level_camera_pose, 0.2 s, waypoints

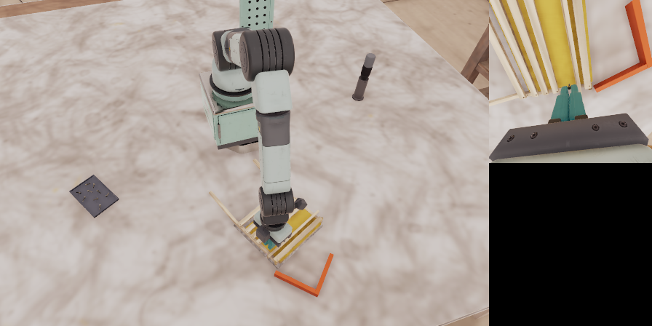R 74 935 458, 0 100 1, 68 1 -74, 6. Camera 1010, 0 78 62, 100 0 0
R518734365500600501568501426006

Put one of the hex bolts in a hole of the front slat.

R520734364500600500568500426005
